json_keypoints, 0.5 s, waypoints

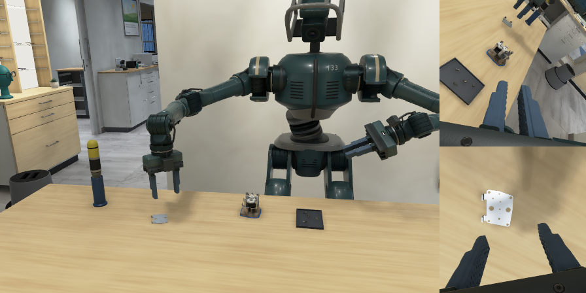R 561 -452 92, 3 3 -100, -67 74 0, 60. L 443 88 200, 8 -92 -38, -84 -27 47, 15. Base. Camera 1529 -83 530, -94 -19 -28, -19 98 -3
{"right": {"points": [557.5, -455.4, 211.5, 587.5, -481.9, 91.4, 533.6, -422.1, 91.7]}, "left": {"points": [433.0, 198.3, 246.4, 428.1, 83.2, 208.6, 457.4, 92.6, 192.2]}, "base": [0.0, 0.0, 0.000]}

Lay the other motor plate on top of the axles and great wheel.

{"right": {"points": [564.7, -474.4, 179.5, 581.0, -511.2, 59.5, 548.7, -437.5, 59.4]}, "left": {"points": [432.9, 198.1, 246.2, 428.1, 83.0, 208.5, 457.3, 92.4, 192.2]}}
